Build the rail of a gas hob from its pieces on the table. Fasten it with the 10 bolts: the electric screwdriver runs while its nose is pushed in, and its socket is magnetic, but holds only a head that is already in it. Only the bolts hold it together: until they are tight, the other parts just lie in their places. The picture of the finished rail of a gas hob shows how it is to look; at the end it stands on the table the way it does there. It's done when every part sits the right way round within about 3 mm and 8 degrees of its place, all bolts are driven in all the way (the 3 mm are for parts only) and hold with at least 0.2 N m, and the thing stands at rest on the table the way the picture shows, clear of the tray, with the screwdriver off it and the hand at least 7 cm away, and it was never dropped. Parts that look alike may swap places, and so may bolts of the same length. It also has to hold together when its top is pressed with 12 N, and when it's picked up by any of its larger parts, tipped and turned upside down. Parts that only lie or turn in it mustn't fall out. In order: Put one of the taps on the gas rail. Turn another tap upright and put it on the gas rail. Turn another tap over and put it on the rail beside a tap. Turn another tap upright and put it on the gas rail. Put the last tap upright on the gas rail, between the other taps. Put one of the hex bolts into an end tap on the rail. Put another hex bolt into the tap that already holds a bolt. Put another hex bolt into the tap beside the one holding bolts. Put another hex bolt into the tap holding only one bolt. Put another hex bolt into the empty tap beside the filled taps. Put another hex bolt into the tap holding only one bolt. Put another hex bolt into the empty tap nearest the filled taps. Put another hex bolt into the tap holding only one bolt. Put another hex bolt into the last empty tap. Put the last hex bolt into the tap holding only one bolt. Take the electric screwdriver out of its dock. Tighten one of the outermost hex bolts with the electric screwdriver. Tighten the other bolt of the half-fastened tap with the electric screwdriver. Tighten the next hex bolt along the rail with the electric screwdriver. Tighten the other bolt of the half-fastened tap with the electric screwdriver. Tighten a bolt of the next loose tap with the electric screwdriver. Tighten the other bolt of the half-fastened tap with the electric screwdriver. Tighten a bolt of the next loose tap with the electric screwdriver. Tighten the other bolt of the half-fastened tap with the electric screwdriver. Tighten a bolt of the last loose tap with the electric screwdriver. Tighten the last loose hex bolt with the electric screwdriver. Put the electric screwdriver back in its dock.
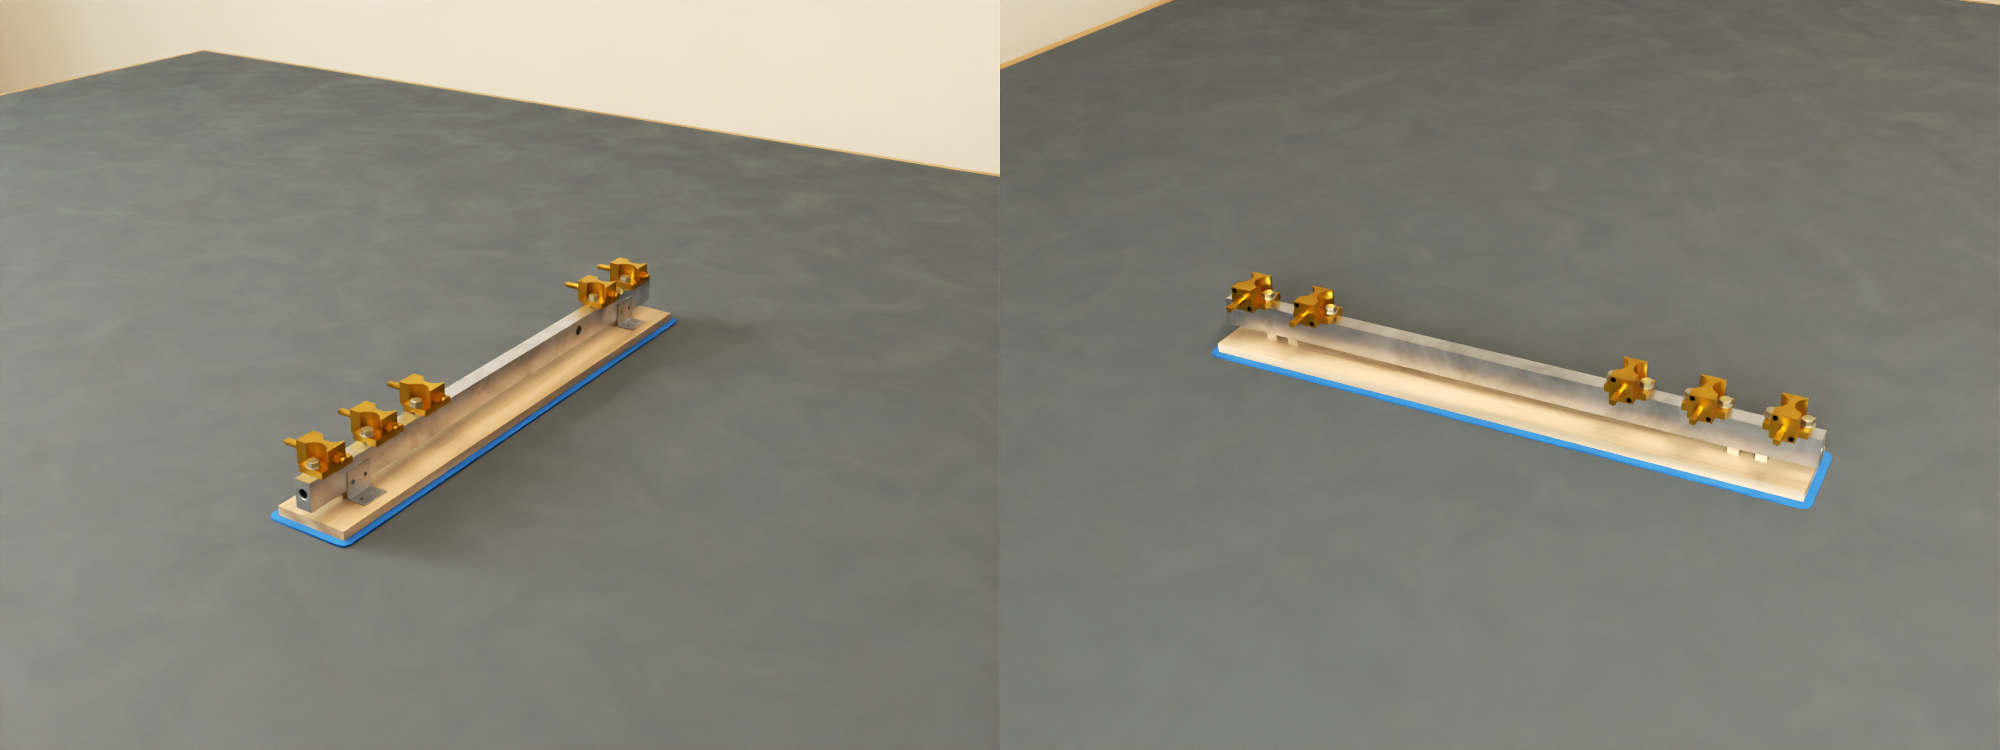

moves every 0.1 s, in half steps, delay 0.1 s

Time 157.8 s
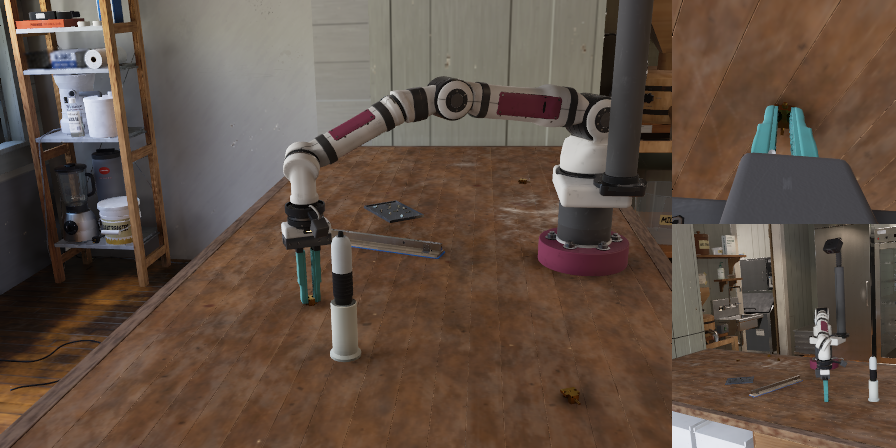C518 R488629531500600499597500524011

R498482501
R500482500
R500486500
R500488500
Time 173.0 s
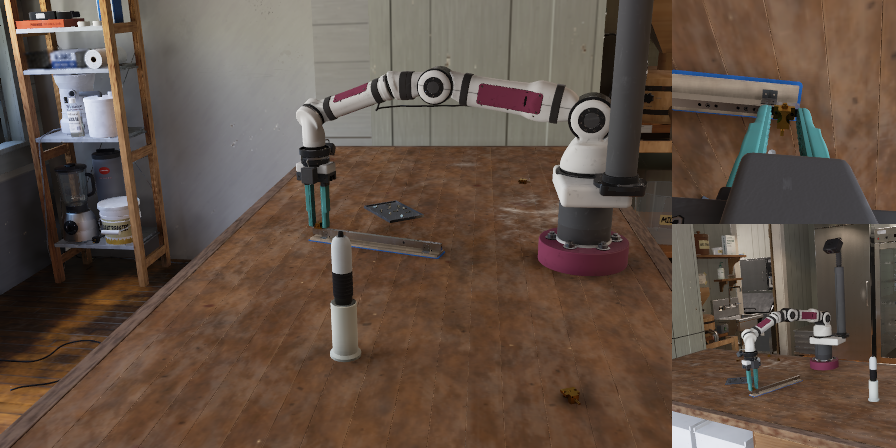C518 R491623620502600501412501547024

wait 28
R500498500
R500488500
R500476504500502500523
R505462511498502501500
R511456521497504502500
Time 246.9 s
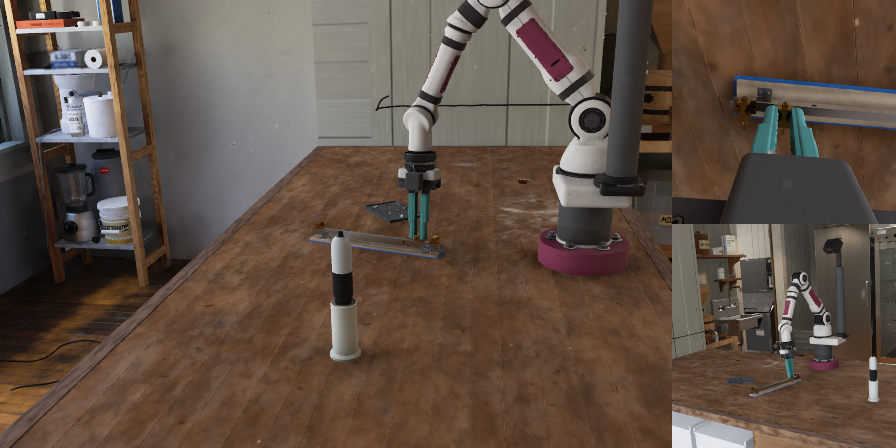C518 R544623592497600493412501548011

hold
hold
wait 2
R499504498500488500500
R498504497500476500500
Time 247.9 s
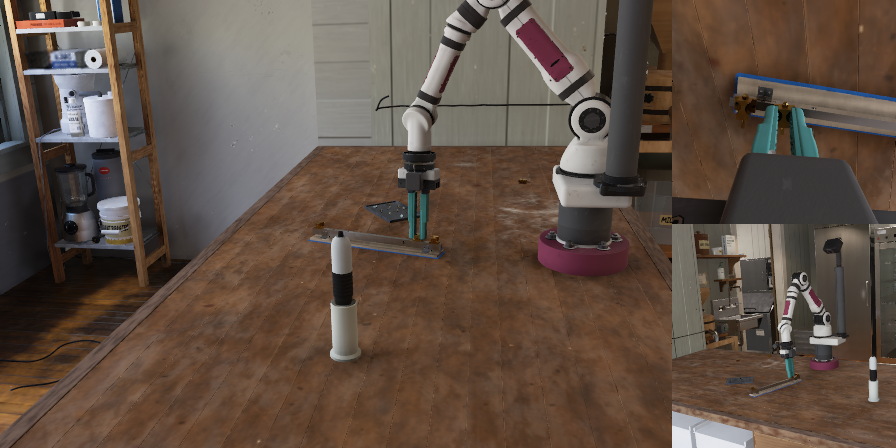C518 R544623592497600492410501544011

R500504496500512500500
R500504496498486501500
R500504496498470501500
R500504496498468501500
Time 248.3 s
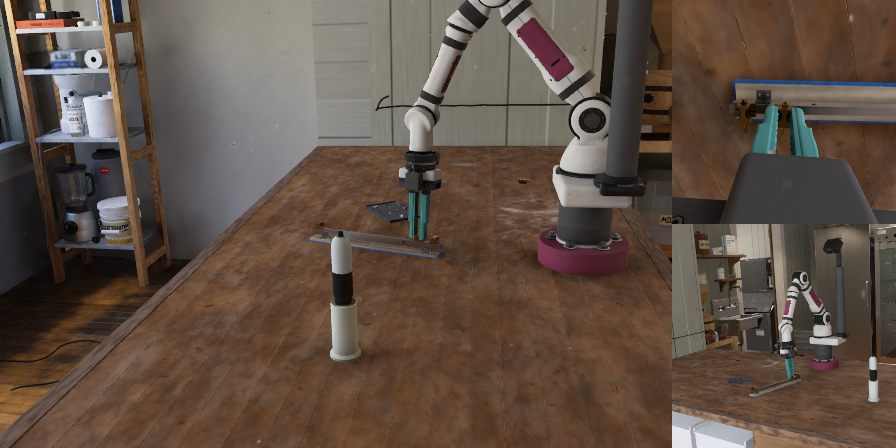C518 R544623592496600493414500551011

R500504496499488498500
R501504497499514498500
R501504497502526499500
R501504497503526498500
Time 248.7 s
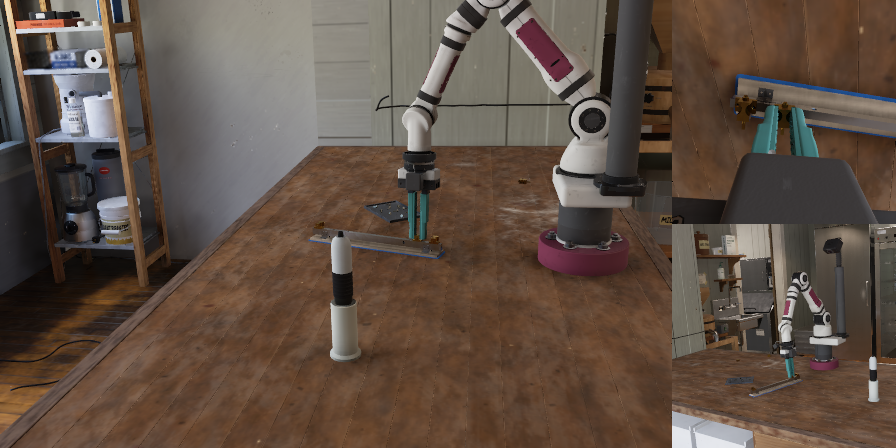C518 R544623592497600493410501544011

R501504497505510497500
R501504497505494497500
R501504497507488496500
R501504497507492496500
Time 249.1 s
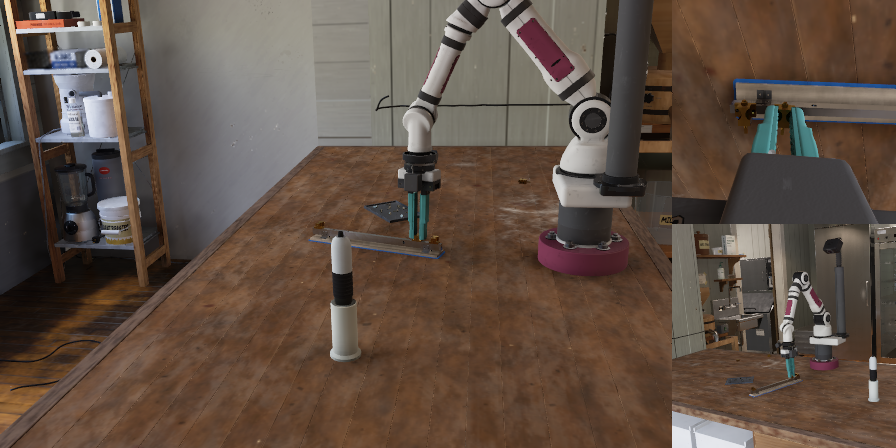C518 R544623592499600497414500551011

R499504498503496498500
hold
hold
hold
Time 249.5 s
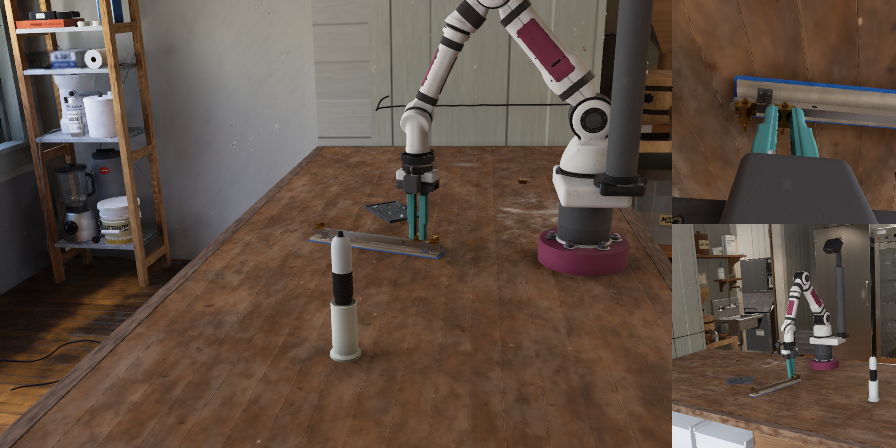C518 R544623592501600500412501548011

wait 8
R501504497503510498500
R500502496507522496500
R500502496508510495500
R498502497508486495500
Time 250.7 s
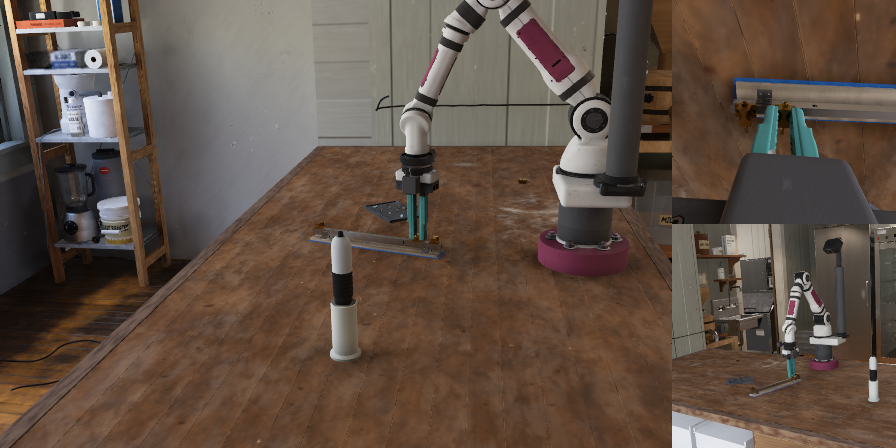C518 R544623592503600503416500554011

R499504498505470497500
R499504498502468499500
R500504500500488500500
R500504500500514500500
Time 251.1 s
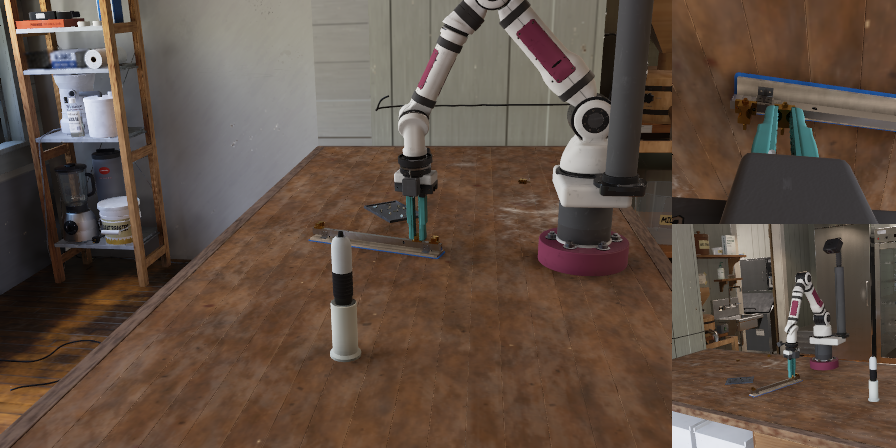C518 R544623592504600509409500541011

R501504502498530501500
R501504502500532500500
R501502502500512500500
R499502503500486500500
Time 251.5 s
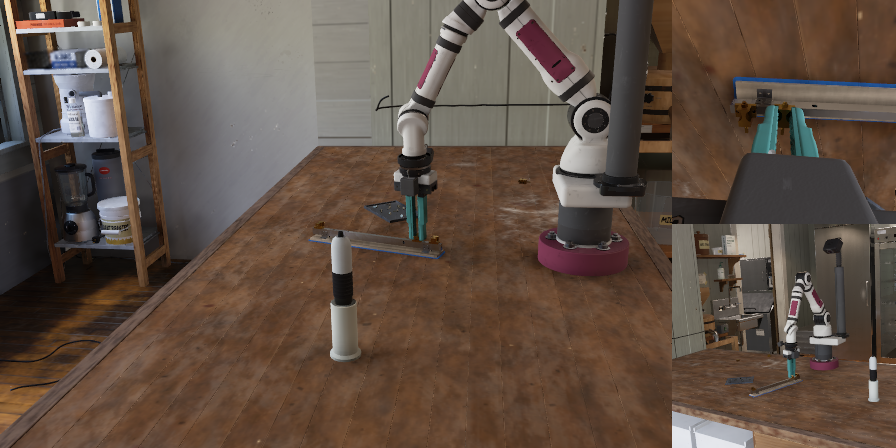C518 R544623592505600507416501554011

R499502503500470500500
R500502504502468499500
R502504503502488499500
R504504502500514500500
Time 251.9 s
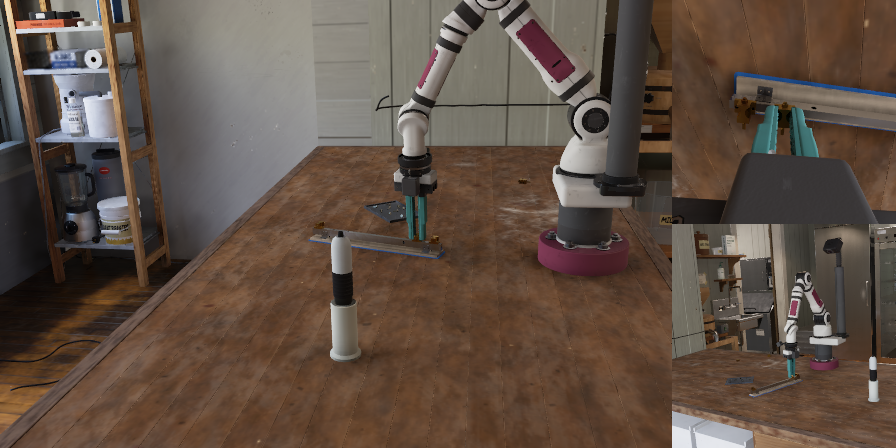C518 R544623592504600508409501541011

R504504502498526501500
R502506503497526502500
R502506503495512503500
R501506502495494503500
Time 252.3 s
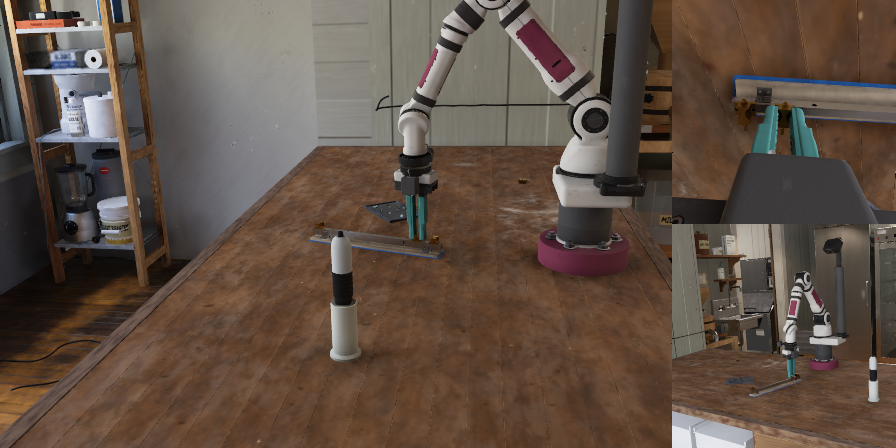C518 R544623592504600505415500552011

R501506502495488503500
R501506502495492503500
R501506502497496502500
hold
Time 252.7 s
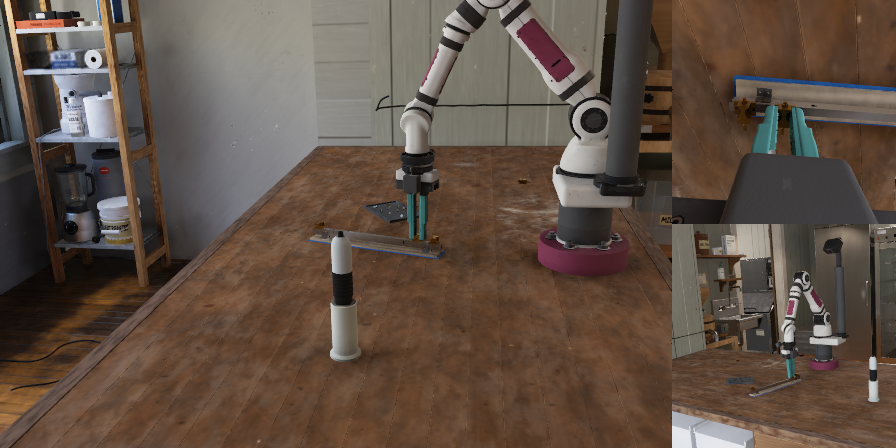C518 R544623592501600500412500548011

hold
hold
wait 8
R503506501497512502500
R504504502493522504500
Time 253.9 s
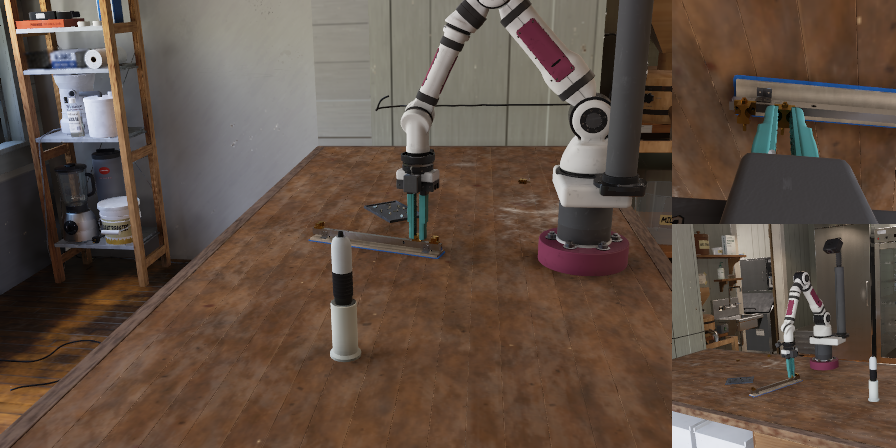C518 R544623592500600500412500548011

R504504502490508504500
R503504501490484504500
R502504499494470502500
R501504497498470501500
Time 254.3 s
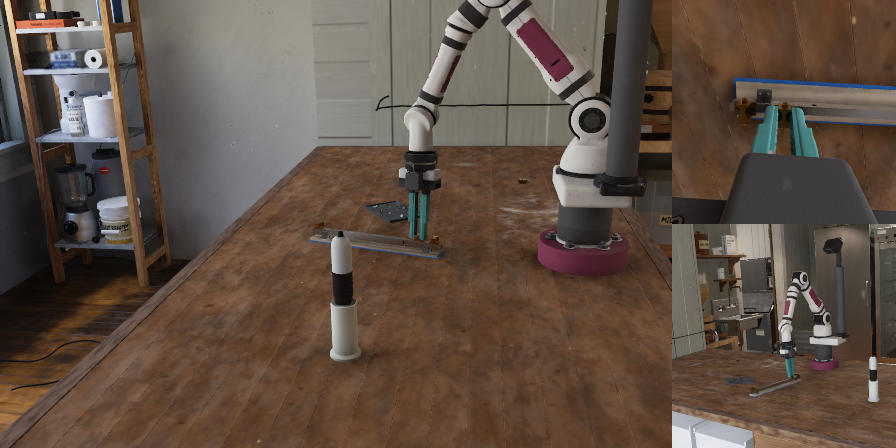C518 R544623592496600492412501548011

R501504497500490500500
R501504497500514500500
R501504497500530500500
R500504496500532500500
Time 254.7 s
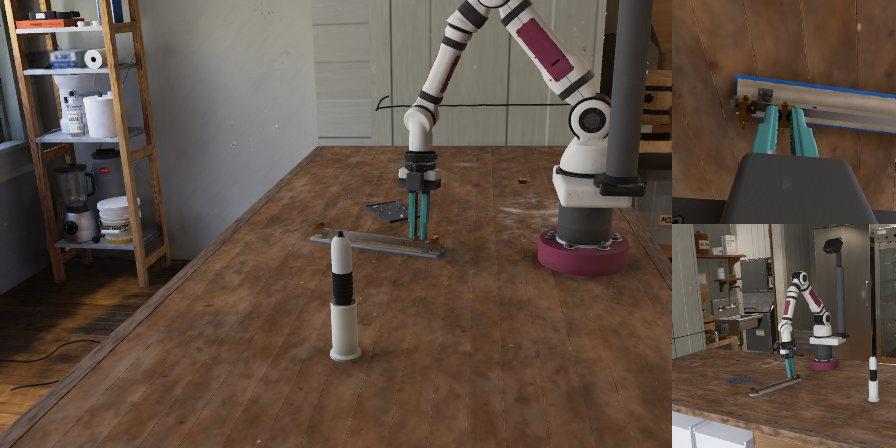C518 R544623592496600493412500547011

R500504496499510498500
R500504496497484499500
R500504496498470501500
R500504496498470501500
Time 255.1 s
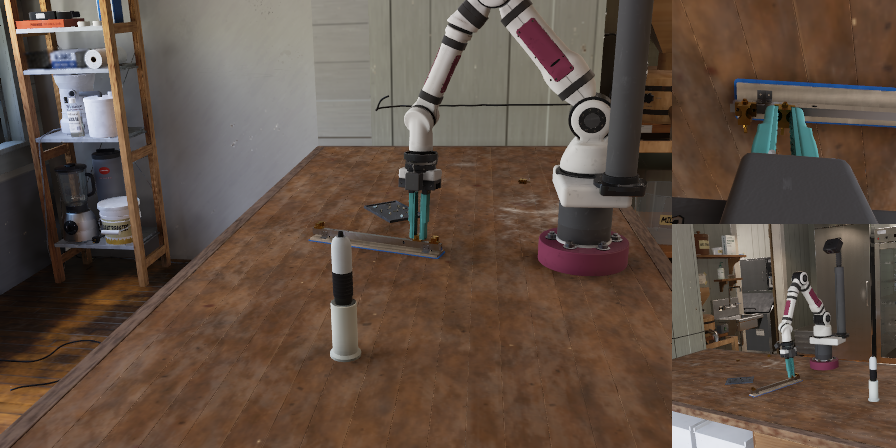C518 R544623592497600492412501548011

R500504496499490498500
R501504497499514498500
R501504497502526499500
R501504497503524498500
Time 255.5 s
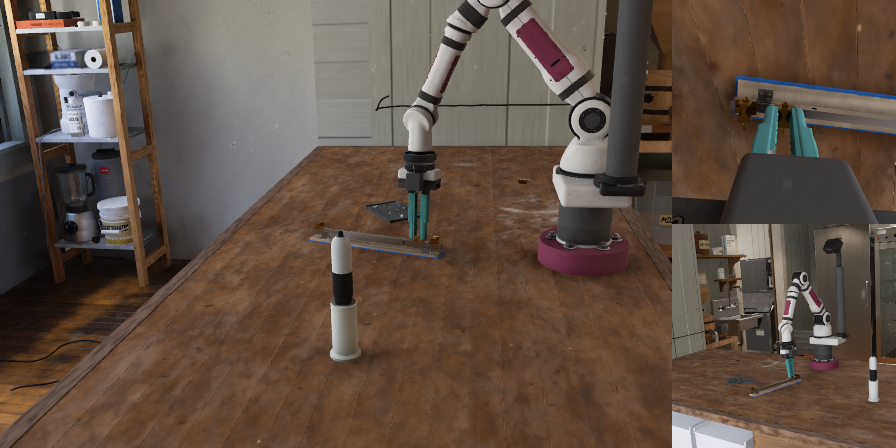C518 R544623592497600493411501547011

R501504497505510497500
R501504497505494497500
R501504497507488496500
R501504497507492496500
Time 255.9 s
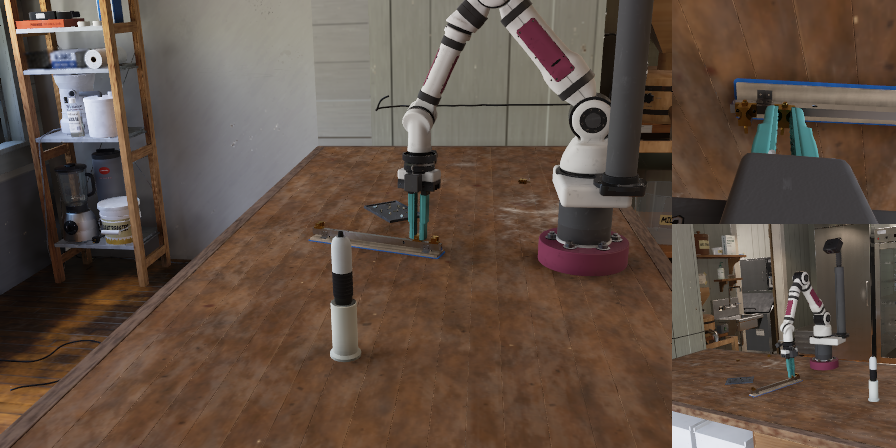C518 R544623592499600498413500550011

R501504497503496498500
hold
hold
hold
hold
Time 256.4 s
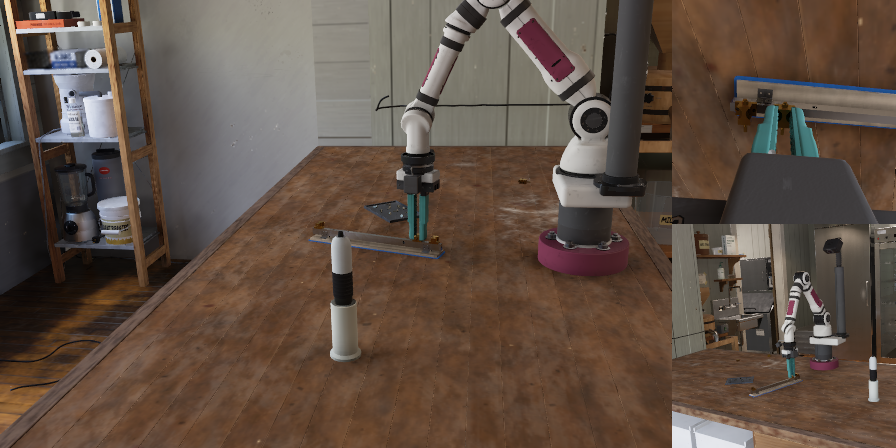C518 R544623592500600501412500548011

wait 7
R502502499
R502502499499500498514
R503502501499500498513
R502500499
hold
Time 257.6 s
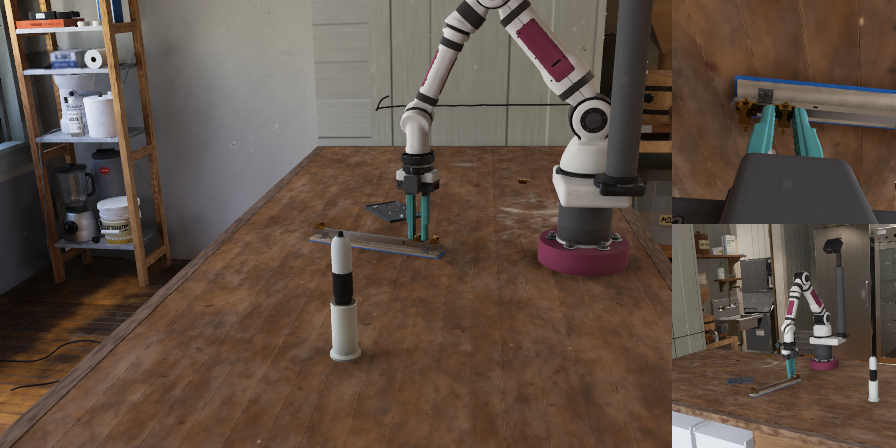C518 R544623592501600500412501548023

hold
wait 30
R500492500
R500480500500500500523
R497464507
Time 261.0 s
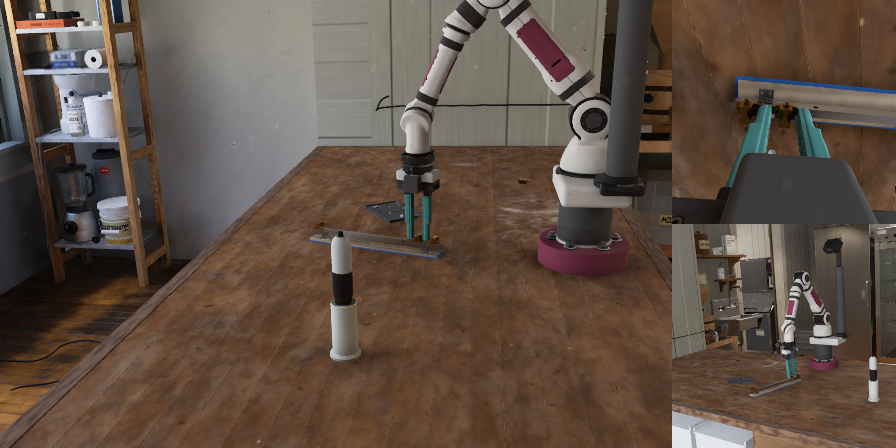C518 R544622592501600500412501548024

R495456518500502500500
R500462548497508499500
R507478578496514498500
R515490597495516496500
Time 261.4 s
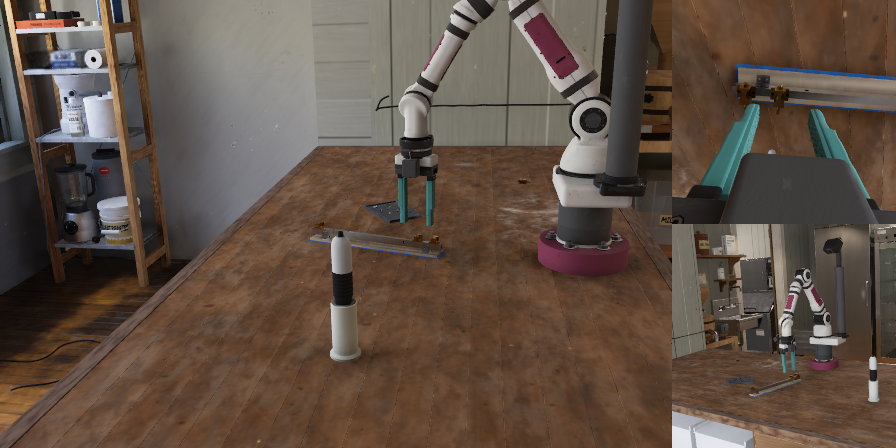C518 R544614596501600499413501550047

R517494605497518495500
R521496608495518496500
R525500607496518498500
R536500605497518499500
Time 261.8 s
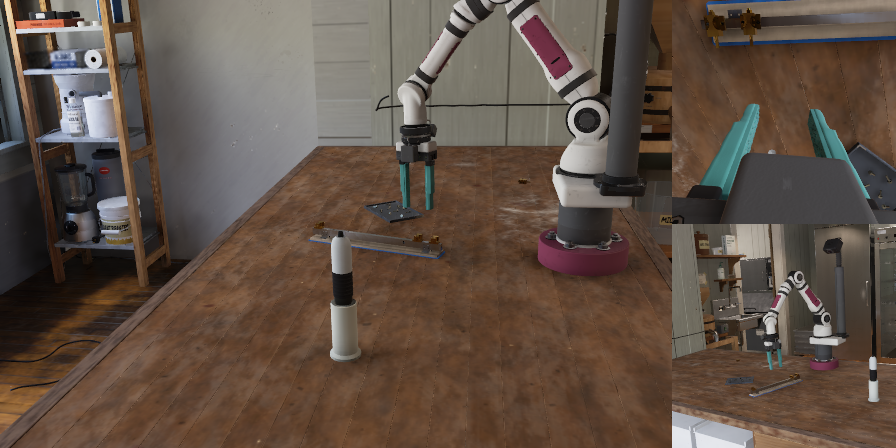C518 R547613617503600494420506560047

R548500602497516499500
R557502597497516499500
R559506593496516500500
R564508590496518500500
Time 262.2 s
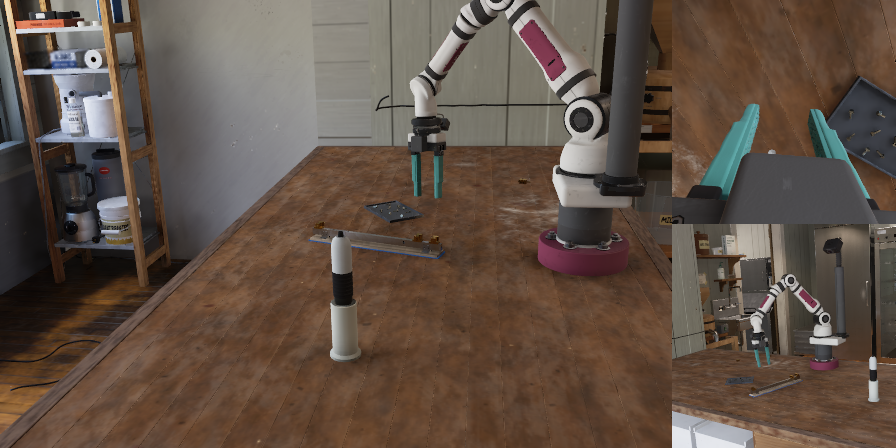C518 R556612637501599490428508568047

R571508590496516500500
R580506584497516502500
R583506578497516502500
R584504572498516504500
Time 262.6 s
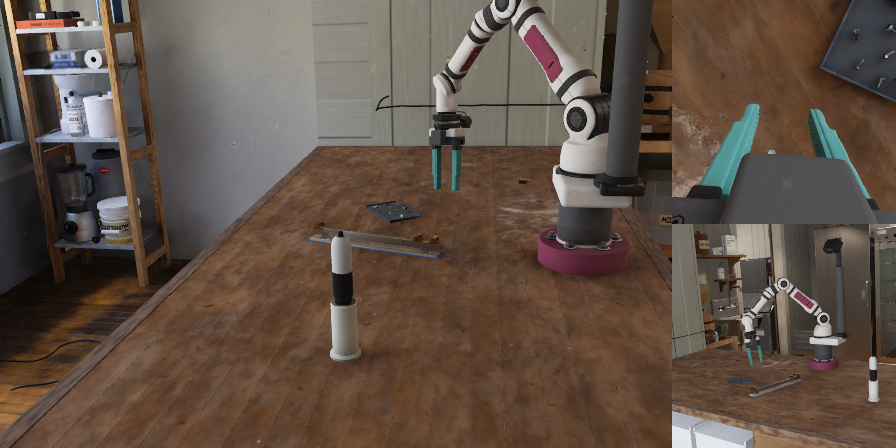C518 R570614655498599485436510576047

R583504568498516504500
R587504563498516504500
R593506557498516504500
R598506549499514506500
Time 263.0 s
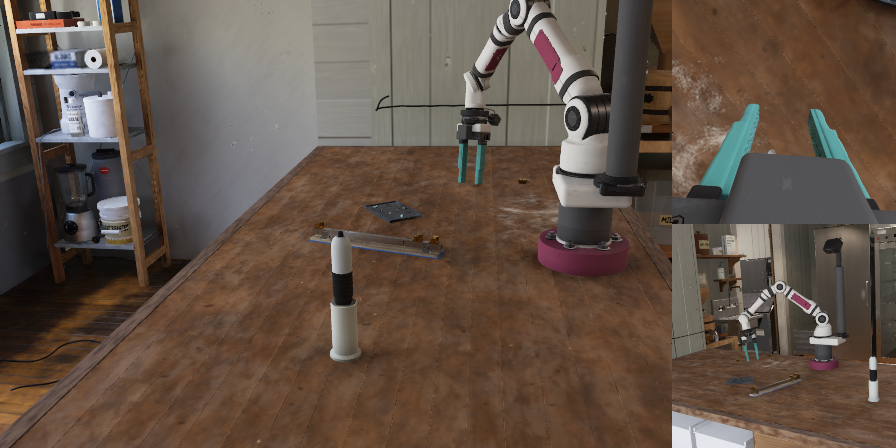C518 R588614669492598482445511583047

R602508544499514506500
R605508538499514506500
R606510532499516506500
R607510527502516506500
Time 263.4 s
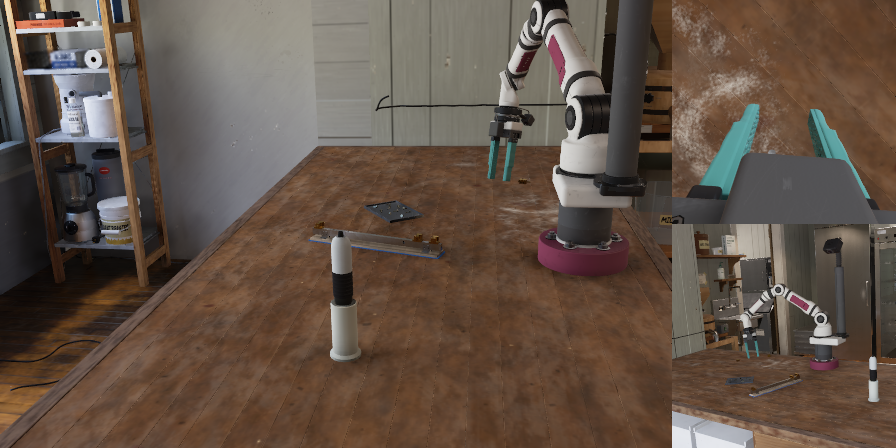C518 R608615678486597481453510588047

R608510521502514506500
R608512514502514506500
R610516508502514506500
R611516503502514506500
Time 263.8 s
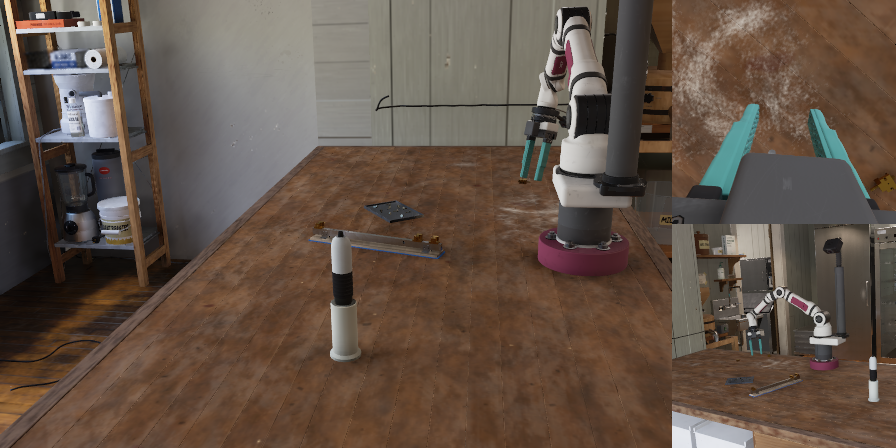C518 R630617683478596484462507592047

R610514498503514508500
R604514493504514507500
R596514487505514504500
R579514486504510502500
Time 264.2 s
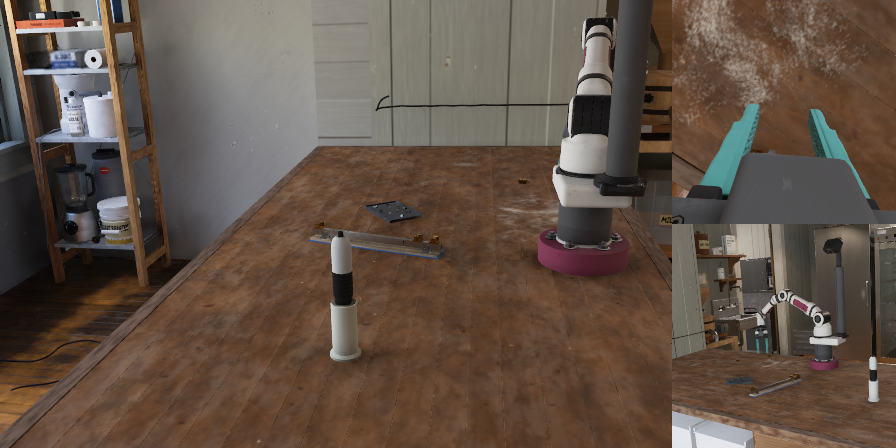C518 R652620682471595488471503596047

R561516487502508503500
R541514490
R527514494500504500500
R517512496
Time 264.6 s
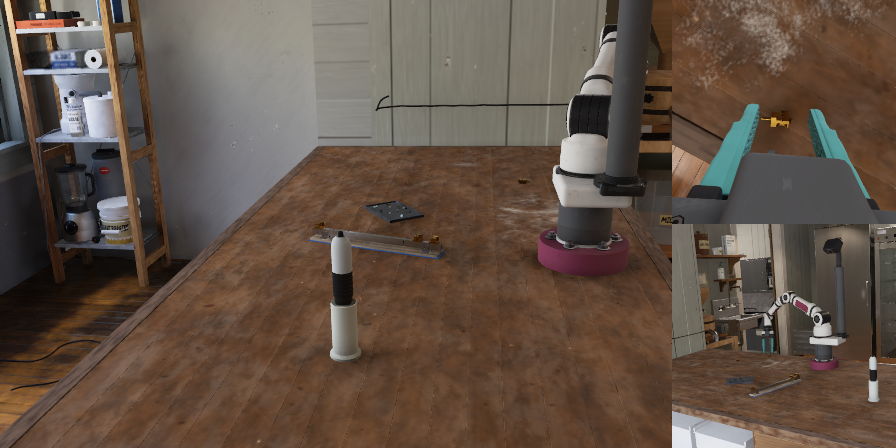C518 R665623680467594491477501597047

R510512496
hold
R503502501
hold
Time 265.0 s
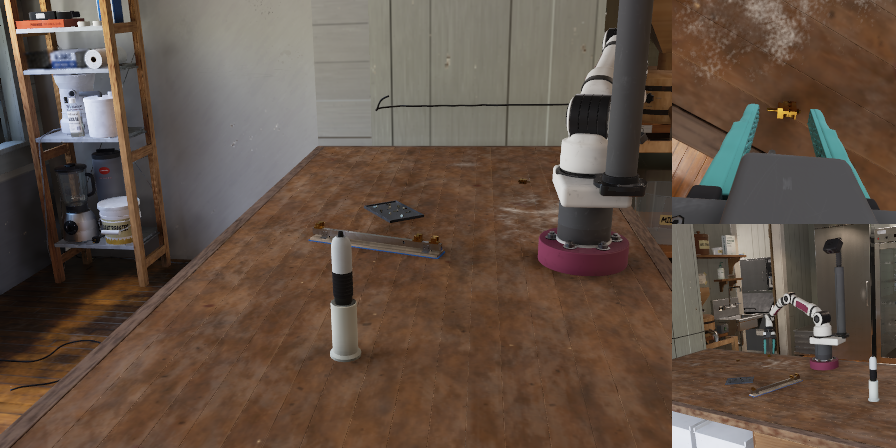C518 R668625679467594492478501598047

hold
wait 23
R499504498501500502497
R499512498501500502507
R500518500
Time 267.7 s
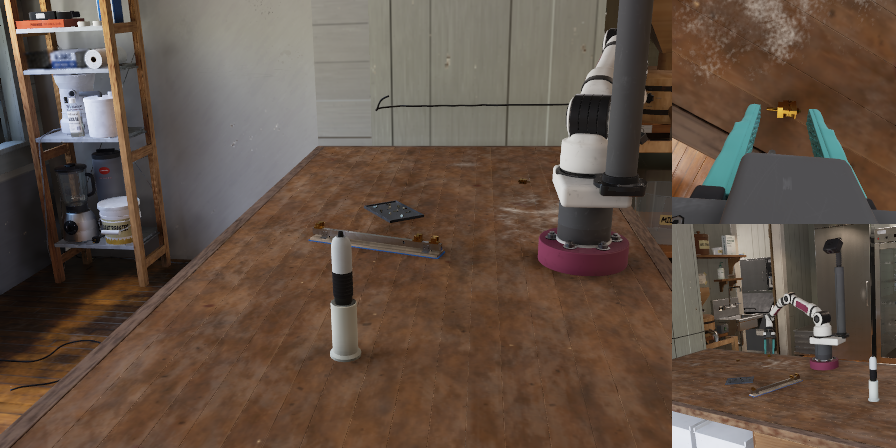C518 R668625679467594492478501598044

R500516500
R500514500
R500510500
R501506502
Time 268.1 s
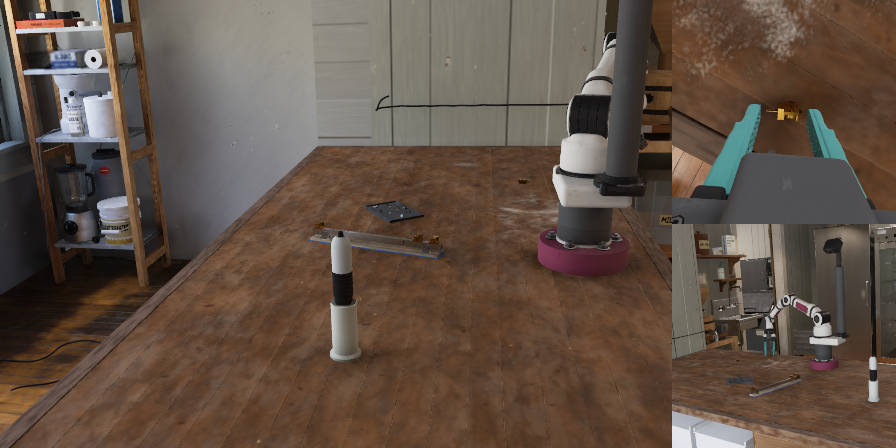C518 R668629679467594492478501598044

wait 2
R500500500
hold
R500500500500498500497
R500500500500498500496
R500500500500500500508
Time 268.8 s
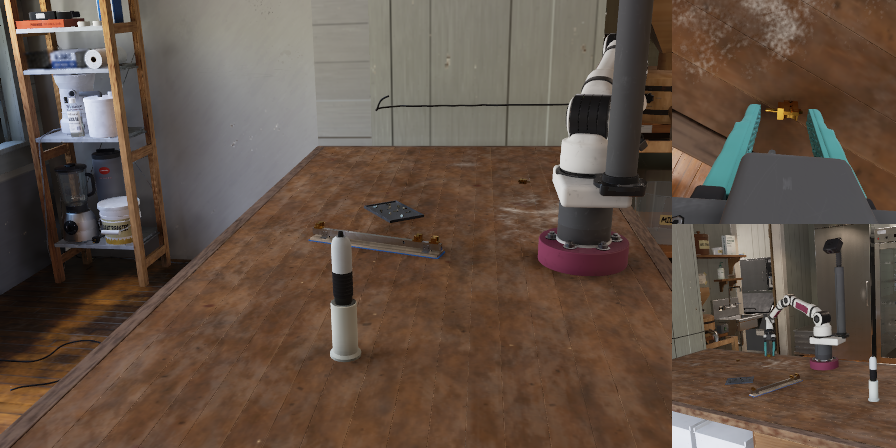C518 R668629679467594492478500597044

R500500500500500500508
R500500500500500500497
hold
R500500500500500500497
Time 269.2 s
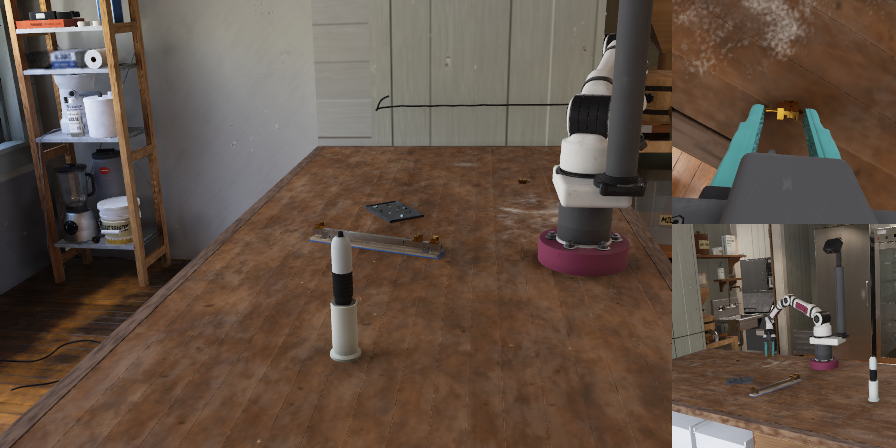C518 R668629679467594492477500597037

hold
R500500500500500500497
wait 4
R500496500
R498490501
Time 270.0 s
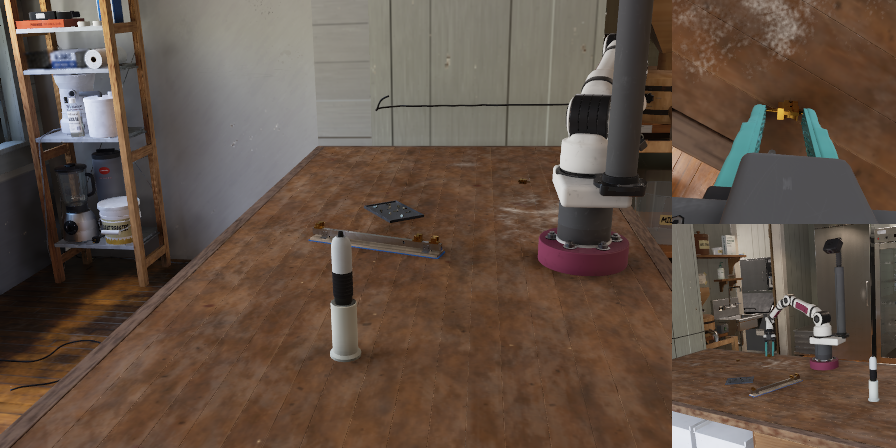C518 R668629679467594492477500597034

R498484501
R500482500
R500484500
R500488500
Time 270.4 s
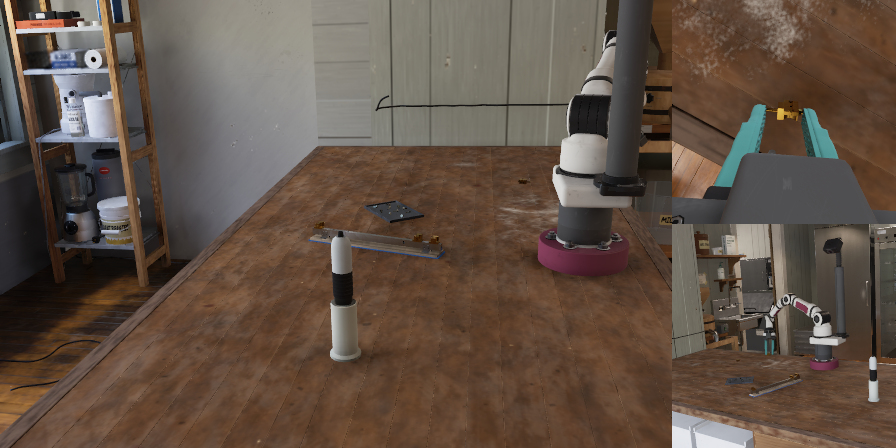C518 R668626679467594492478500597034

R500492500
hold
R502498499
hold
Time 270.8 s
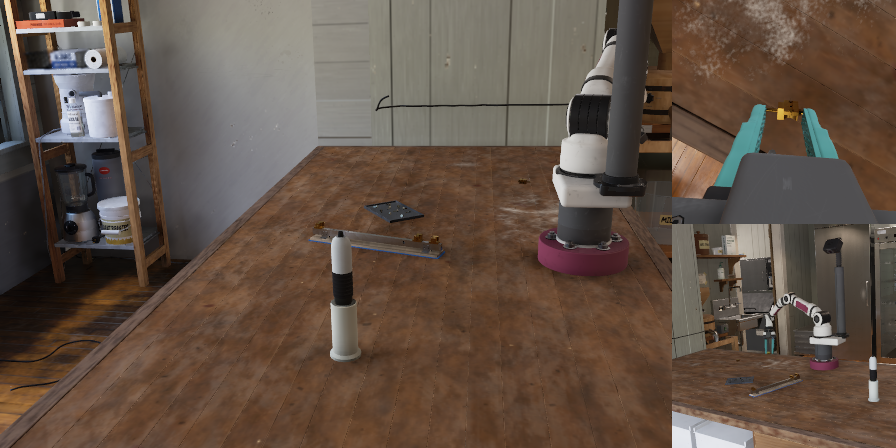C518 R668625679467594492477500597034

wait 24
R498498501
R497490502499500498500
R493480504497500495500
R482472509495498489500
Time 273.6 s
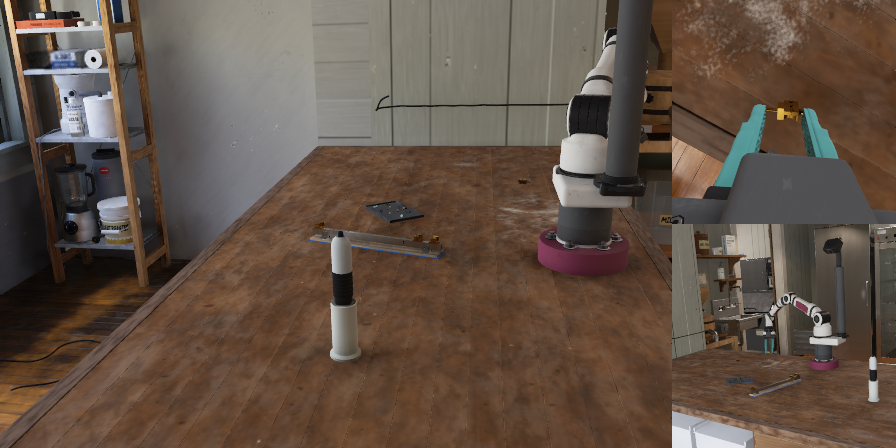C518 R668624679467594492477501597034

R470470517493496485500
R455468526490494478500
R446468534491494470500
R435468539493494467500
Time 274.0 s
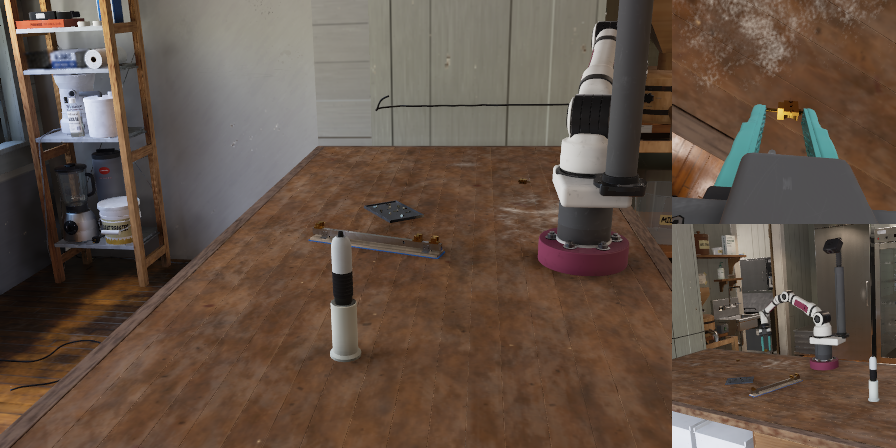C518 R662618683478597486476508597034

R429470541496496464500
R424470544502496463500
R419470547508496464500
R414474540511496465500
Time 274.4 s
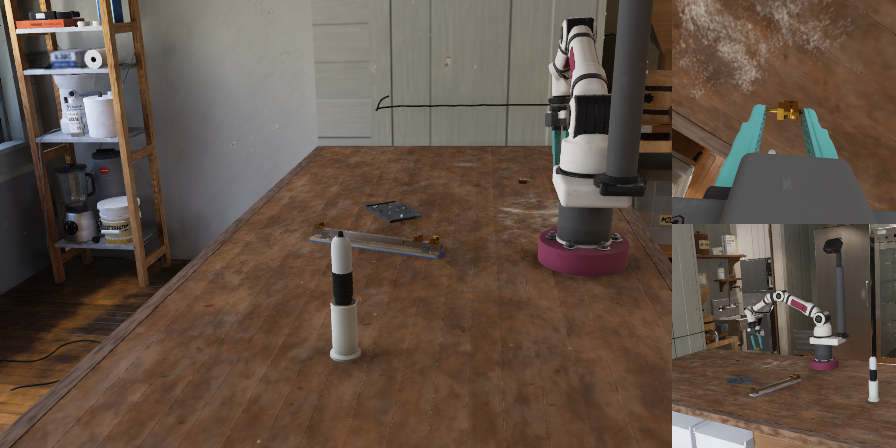C518 R647611691504598483476517595034

R409478529511496465500
R406484517514494465500
R406490508515494467500
R405494496515492467500
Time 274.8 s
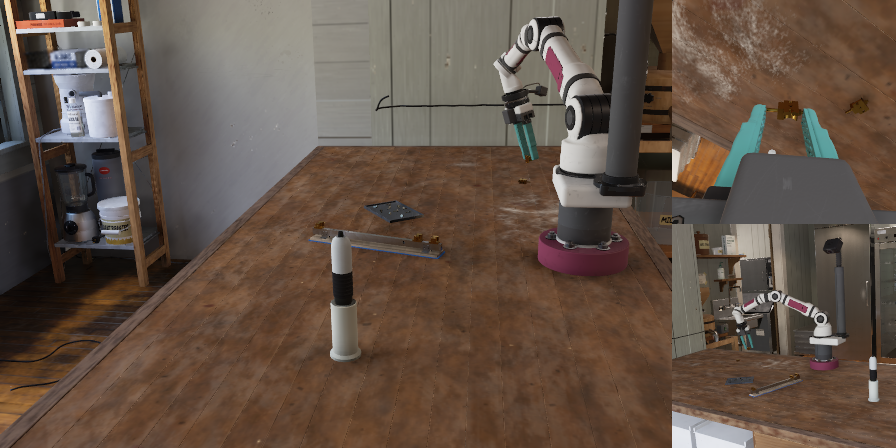C518 R629606697530595491477516596034

R407500484515492467500
R410504474516490469500
R416510468517488470500
R421516458515484471500
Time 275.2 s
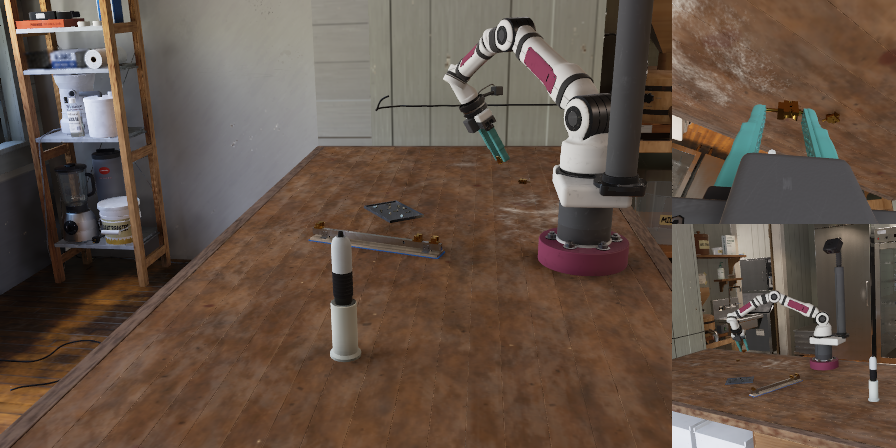C518 R609606695552585504474511596034

R427520449515482471500
R437522443515480471500
R445520440514478474500
R454520439513478475500
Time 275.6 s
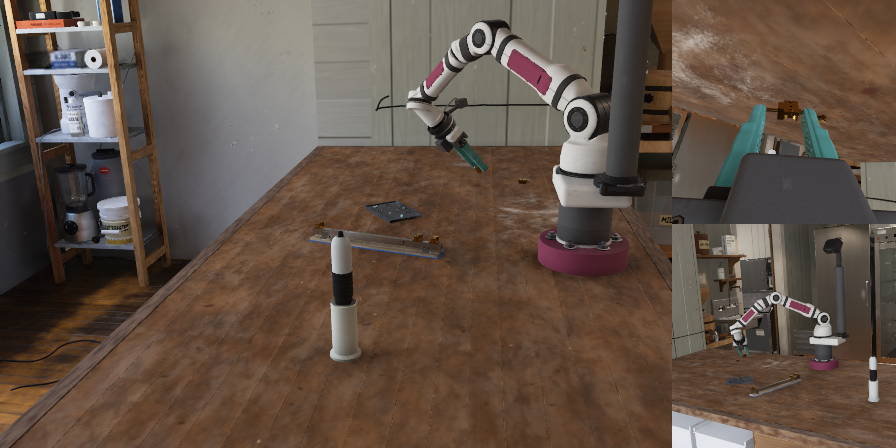C518 R594610685568571521464506593034

R460518438514476477500
R464518440514474481500
R466516443515472483500
R467516445515470486500
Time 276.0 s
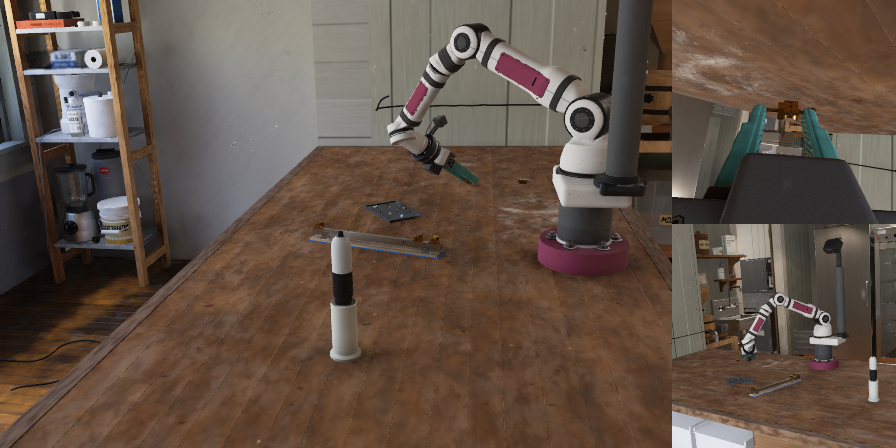C518 R585614672572555541448504586034

R467516445514470489500
R470518453514472491500
R475520464510474494500
R484530479507484496500
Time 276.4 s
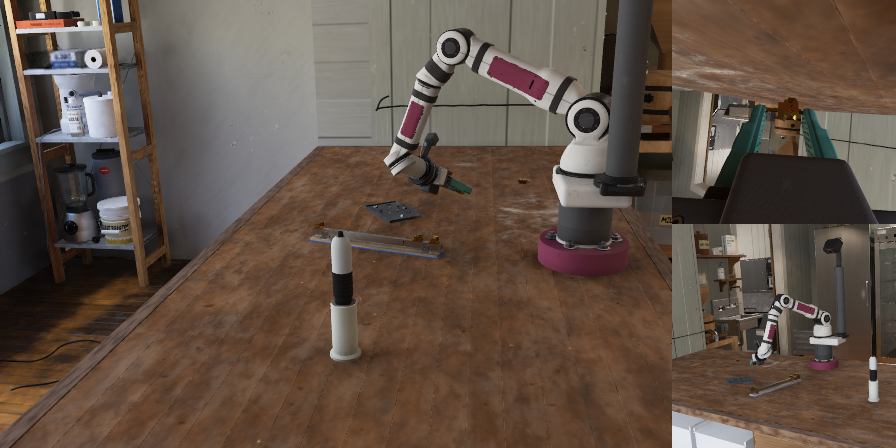C518 R579617661565543562431500573034

R493540493
R497542499500498500500
R500538500
R499524498
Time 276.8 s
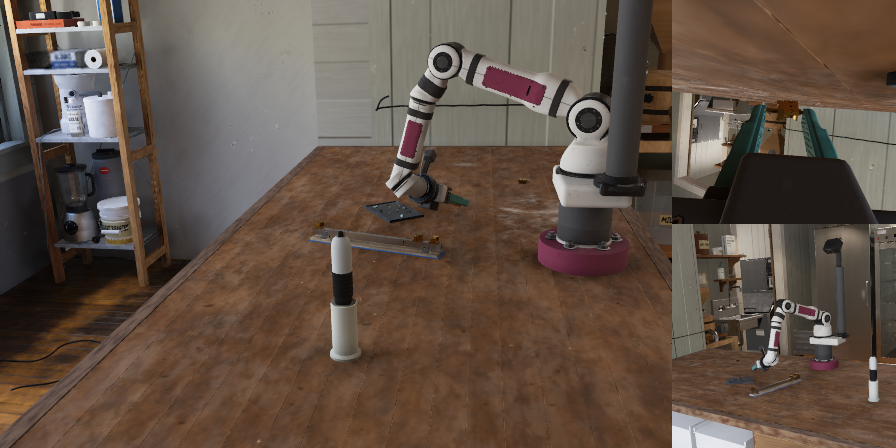C518 R577624659561539568426499567034

hold
hold
R497502499
hold
